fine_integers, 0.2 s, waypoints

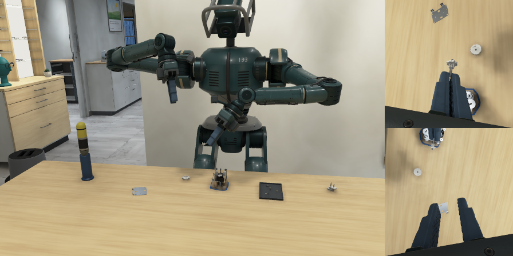R 456 -166 314, 33 20 -92, 84 38 38, 26. L 459 -35 158, 33 -57 -76, -86 14 -48, 2. Base. Camera 1529 118 530, -94 -19 -28, -19 98 -3
45631,-16624,31421,15765,24609,5277,2554,45899,-3476,15838,16999,-23173,10646,220,0,0,0

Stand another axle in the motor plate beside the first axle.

45634,-16626,31429,15756,24619,5305,2555,46017,-3113,15050,15639,-26377,10263,23,-1,2,0
